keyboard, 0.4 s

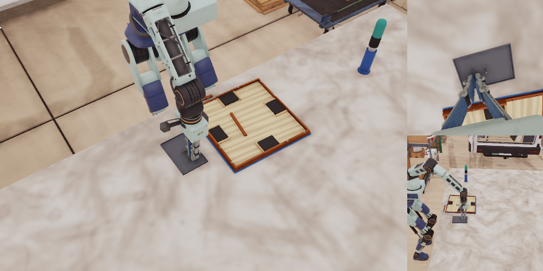R -47 1075 797, 0 100 1, -55 -1 83, 5. Base. Camera 1099, -1 78 63, 100 1 0

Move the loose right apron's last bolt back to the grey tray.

> k1 z15
